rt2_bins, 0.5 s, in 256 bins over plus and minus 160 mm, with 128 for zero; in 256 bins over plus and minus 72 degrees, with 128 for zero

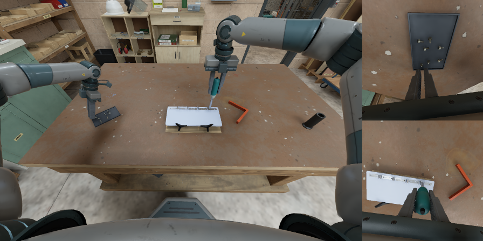R 651 -156 173, 0 0 -100, 1 -100 0, 32. L 595 526 30, -35 30 -89, -66 -75 1, 9. Base. Camera 134 2 558, 64 1 -77, 2 -100 0

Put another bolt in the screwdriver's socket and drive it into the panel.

0 127 128 128 128 128 128 254 128 128 120 127 126 127 236 128 128 128
